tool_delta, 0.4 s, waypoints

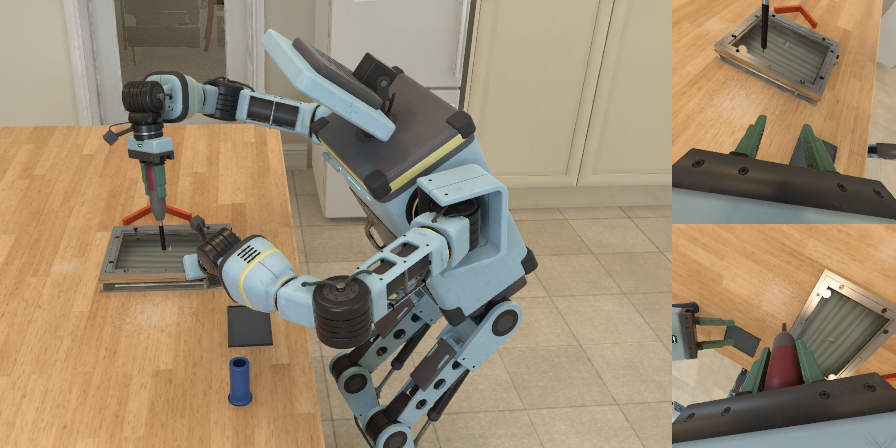R -374 785 1559, 9 97 -21, -71 21 67, 34. L -250 914 1421, -28 69 67, 93 1 38, 48. Base. Camera 1043, 2 48 88, 100 -4 0

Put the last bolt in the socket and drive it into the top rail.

R540575508484494501490 L460507415499476500511 B500500500
